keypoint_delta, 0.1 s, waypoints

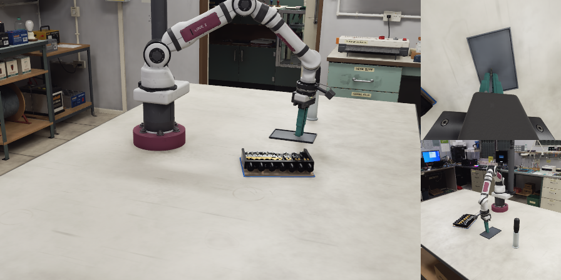R 306 507 1541, -7 100 6, 62 0 79, 6. Camera 532, 0 33 94, 100 -1 0

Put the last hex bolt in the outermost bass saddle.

R500467490504500506497500496
